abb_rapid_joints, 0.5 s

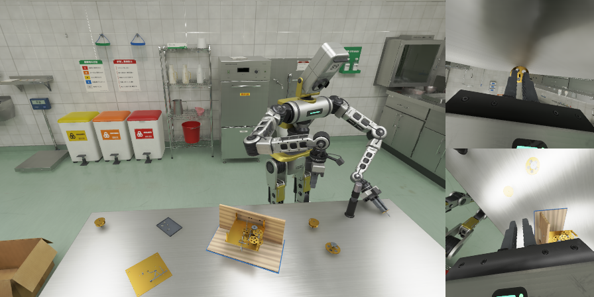R joints 65 59 -55 105 81 -106 -9, 430 -300 1053, -1 1 -100, 77 -64 -1, 13. L joints 61 30 -124 85 -15 -63 -50, 517 192 785, 86 8 -50, -8 100 1, 12. Torso joints 490. Base. Camera 1017 -1034 1650, -80 40 -44, 45 89 0
T_ROB_R: MoveAbsJ [65.4,58.5,-54.8,104.7,81.2,-106.5,-8.8], vmax, fine, tool0;
T_ROB_R: g_MoveTo 13.2;
T_ROB_L: MoveAbsJ [61.1,30.4,-124.0,85.2,-14.6,-63.1,-50.4], vmax, fine, tool0;
T_ROB_L: g_MoveTo 11.8;
Set_torso [490.0];
Set_base [0.0,0.0,0.0];

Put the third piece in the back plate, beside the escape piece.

T_ROB_R: MoveAbsJ [65.4,58.5,-54.8,104.6,81.2,-106.5,-8.8], vmax, fine, tool0;
T_ROB_L: MoveAbsJ [61.0,29.9,-123.7,83.9,-14.4,-62.1,-50.3], vmax, fine, tool0;
Set_base [-0.1,0.0,0.0];
